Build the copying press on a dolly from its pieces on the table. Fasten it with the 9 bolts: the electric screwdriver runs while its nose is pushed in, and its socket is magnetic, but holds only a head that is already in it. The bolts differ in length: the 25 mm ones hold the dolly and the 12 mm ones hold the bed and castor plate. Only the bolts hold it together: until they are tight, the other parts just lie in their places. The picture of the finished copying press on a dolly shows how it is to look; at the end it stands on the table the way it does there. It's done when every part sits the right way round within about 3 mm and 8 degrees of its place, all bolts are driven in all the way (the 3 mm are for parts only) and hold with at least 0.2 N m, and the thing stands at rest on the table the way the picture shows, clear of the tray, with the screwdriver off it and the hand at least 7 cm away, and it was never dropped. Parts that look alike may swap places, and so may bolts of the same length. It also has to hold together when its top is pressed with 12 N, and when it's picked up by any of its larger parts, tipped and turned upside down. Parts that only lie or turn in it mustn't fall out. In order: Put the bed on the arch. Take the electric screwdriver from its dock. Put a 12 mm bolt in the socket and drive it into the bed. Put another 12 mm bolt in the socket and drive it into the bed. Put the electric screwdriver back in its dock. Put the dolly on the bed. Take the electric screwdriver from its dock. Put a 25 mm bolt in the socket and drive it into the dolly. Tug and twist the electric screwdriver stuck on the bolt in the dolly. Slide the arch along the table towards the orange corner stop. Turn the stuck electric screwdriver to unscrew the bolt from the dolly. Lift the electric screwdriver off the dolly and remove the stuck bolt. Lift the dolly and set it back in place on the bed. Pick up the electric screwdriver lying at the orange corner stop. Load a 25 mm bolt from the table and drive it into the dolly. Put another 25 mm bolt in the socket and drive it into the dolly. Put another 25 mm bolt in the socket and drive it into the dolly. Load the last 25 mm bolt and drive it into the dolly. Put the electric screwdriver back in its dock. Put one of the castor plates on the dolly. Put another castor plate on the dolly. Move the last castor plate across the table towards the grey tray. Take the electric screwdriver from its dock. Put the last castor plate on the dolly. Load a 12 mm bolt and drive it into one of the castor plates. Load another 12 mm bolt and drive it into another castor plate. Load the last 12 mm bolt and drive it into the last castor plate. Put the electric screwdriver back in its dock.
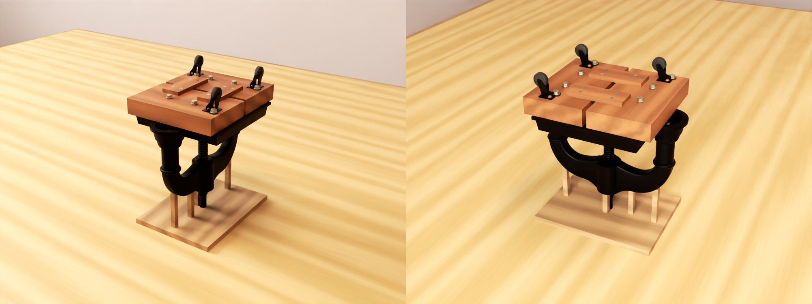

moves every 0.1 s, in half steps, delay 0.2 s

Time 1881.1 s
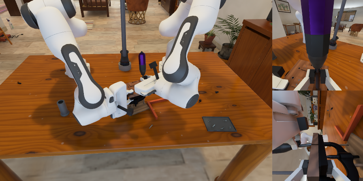C539 R498629406582500557500600500034e408538438 L511611419435514575575498566011e577524460

L494498500500464500500
L494498500501464501500
L494500500501464501500
L496500499501464501500
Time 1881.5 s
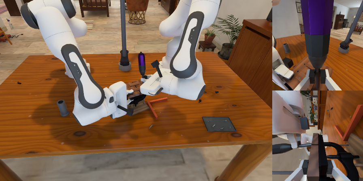C539 R498629406582500557500600500034e408538438 L511611419418515555555498583011e578517467

L496498499501464501500
L494498497501464501500
L494498497500464500500
L494500497500464500500
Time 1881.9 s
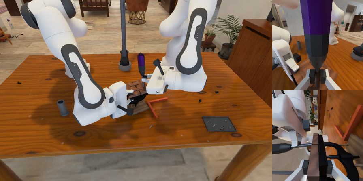C539 R498629406582500557500600500033e408538438 L511611418405514528528497596010e577510476

L493500499499464501500
L493500496499464501500
L490500493499464501500
L489500497501464501500
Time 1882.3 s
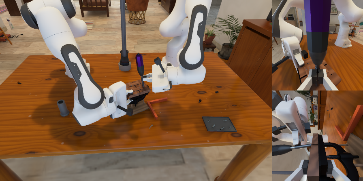C539 R498629406582501557500600500033e408538438 L511611417401514502501498600000e574506484

R500500500 L501500501500506500500
hold
hold
hold
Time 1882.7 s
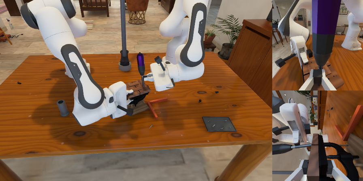C539 R498629406582501557499600500033e408538438 L512611417401514497497498600000e574505485

hold
hold
hold
L497500500500500500530
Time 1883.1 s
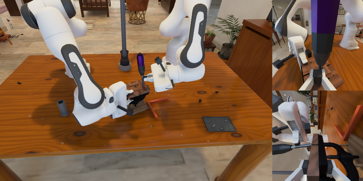C539 R498629406582500557500600500033e408538438 L512611417401514497497498600000e574505485

L501500501
L503500500
L508498500
L513498501
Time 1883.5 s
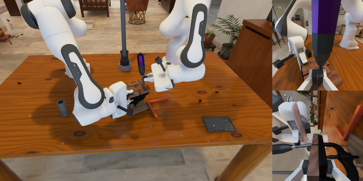C539 R498629406582500557500600500033e408538438 L512611417401514498497498600009e574505485

L511498500
L506500500
L503500500
hold
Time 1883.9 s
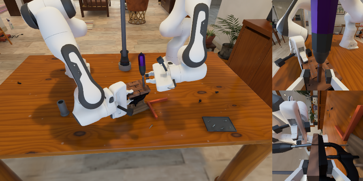C539 R498629406582500557500600500034e408538438 L514611417401514497497498600030e575505486

hold
hold
hold
hold
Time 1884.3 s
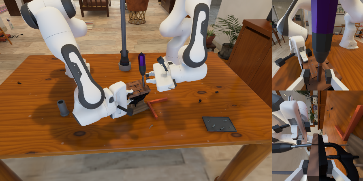C539 R498629406582500557500600500033e408538438 L514611417401514497497498600030e575505486

hold
hold
hold
hold
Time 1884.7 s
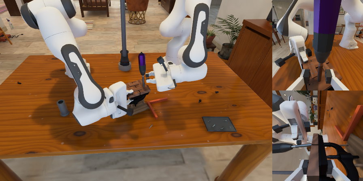C539 R498629406582500557500600500033e408538438 L514611417401514497497498600030e575505486

hold
hold
hold
hold
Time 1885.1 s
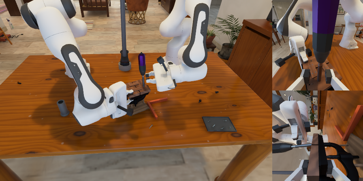C539 R498629406582500557500600500033e408538438 L514611417401514497497498600030e575505486

hold
hold
hold
hold
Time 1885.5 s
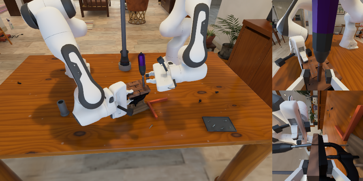C539 R498629406582500557500600500033e408538438 L514611417401514497497498600030e575505486

hold
hold
hold
hold
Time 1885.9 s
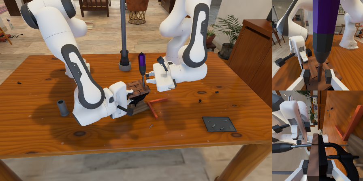C539 R498629406582500557500600500033e408538438 L514611417401514497497498600030e575505486

hold
hold
hold
hold
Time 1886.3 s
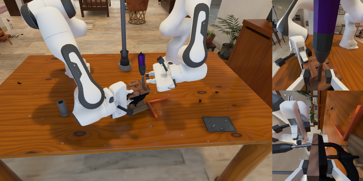C539 R498629406582500557500600500033e408538438 L514611417401514497497498600030e575505486

hold
hold
hold
hold
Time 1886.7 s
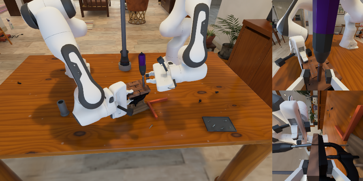C539 R498629406582500557500600500033e408538438 L514611417401514497497498600030e575505486

hold
hold
hold
hold
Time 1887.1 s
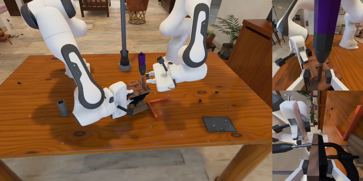C539 R498629406582500557500600500033e408538438 L514611417401514497497498600030e575505486

hold
hold
hold
hold
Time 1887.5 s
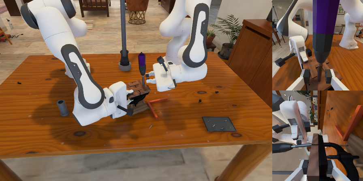C539 R498629406582500557500600500033e408538438 L514611417401514497497498600030e575505486

hold
hold
hold
hold
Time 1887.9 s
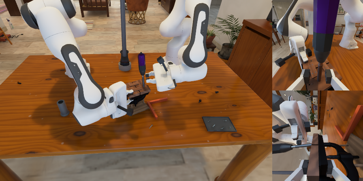C539 R498629406582500557500600500033e408538438 L514611417401514497497498600030e575505486

hold
hold
hold
hold
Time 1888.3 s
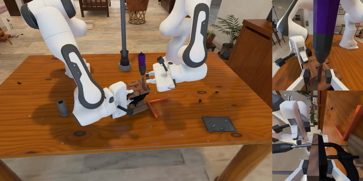C539 R498629406582500557500600500033e408538438 L514611417401514497497498600030e575505486

hold
hold
hold
hold
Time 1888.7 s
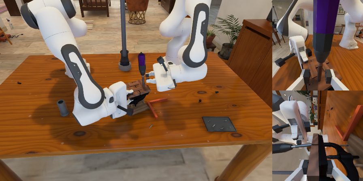C539 R498629406582500557500600500033e408538438 L514611417401514497497498600030e575505486

hold
hold
hold
hold
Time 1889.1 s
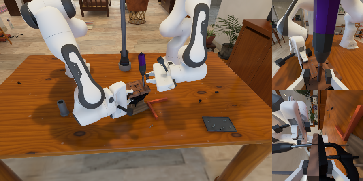C539 R498629406582500557500600500033e408538438 L514611417401514497497498600030e575505486

hold
hold
hold
hold
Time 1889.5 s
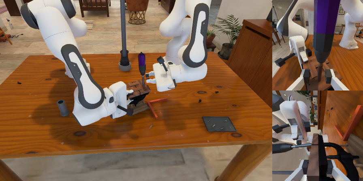C539 R498629406582500557500600500033e408538438 L514611417401514497497498600030e575505486

hold
hold
hold
hold
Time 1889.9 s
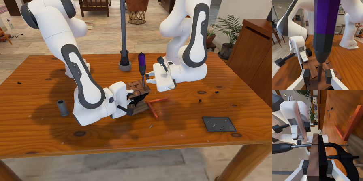C539 R498629406582500557500600500033e408538438 L514611417401514497497498600030e575505486

hold
hold
hold
hold
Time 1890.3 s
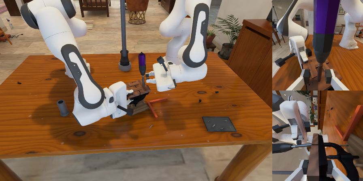C539 R498629406582500557500600500033e408538438 L514611417401514497497498600030e575505486

hold
hold
hold
hold
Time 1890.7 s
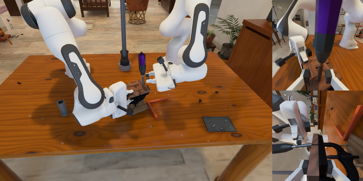C539 R498629406582500557500600500033e408538438 L514611417401514497497498600030e575505486

hold
hold
hold
hold
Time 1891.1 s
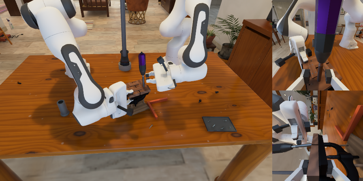C539 R498629406582500557500600500033e408538438 L514611417401514497497498600030e575505486

hold
hold
hold
hold
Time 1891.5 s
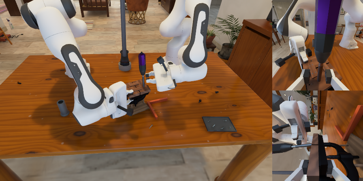C539 R498629406582500557500600500033e408538438 L514611417401514497497498600030e575505486

hold
hold
hold
hold
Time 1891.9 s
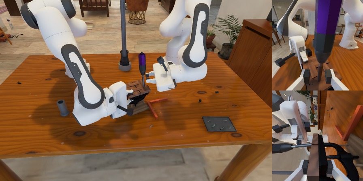C539 R498629406582500557500600500033e408538438 L514611417401514497497498600030e575505486

hold
hold
L499500501500506500500
L497500500500514500500
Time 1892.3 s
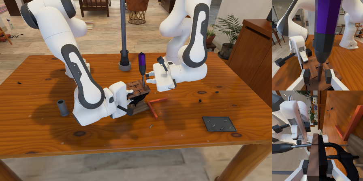C539 R498629406582500557500600500033e408538438 L514611417401514497497498600030e575505486

L497500500503522500500
L496500501503528500500
L496500501500532500500
L497500500500532500500
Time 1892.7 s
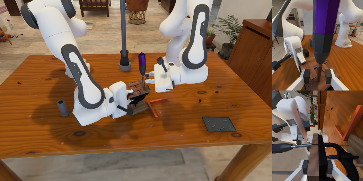C539 R498629406582500557500600500033e408538438 L514611418401514510509497600030e576506483

L497500500503532500500
L494500500503532500500
L494500500500532500500
L494500500500530500500
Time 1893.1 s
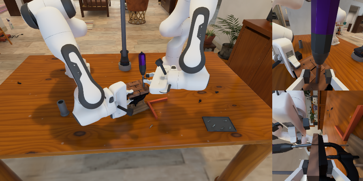C539 R498629406582500557500600500033e408538438 L513611418407514533533495594030e578510476

L496502501501530501500
L497500500501532501500
L497500500503532500500
L497500500501532499500
